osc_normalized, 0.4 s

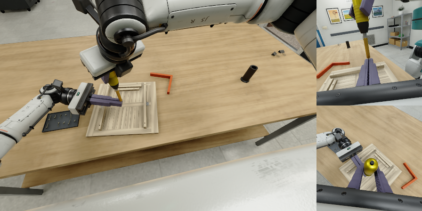R 482 67 249, 49 29 -82, 51 -86 0, 33. L 482 76 108, -26 -96 -14, -97 26 0, 2. Base. Head -12 55. Camera 141 -15 537, 56 -12 -82, -21 -98 0

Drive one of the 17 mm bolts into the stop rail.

[0.000, 0.003, -0.005, 0.000, 0.000, 0.000, 1.00, 0.000, 0.000, 0.000, 0.000, 0.000, 0.000, 0.74, 0.000, 0.000, 0.000, 0.000, 0.000]
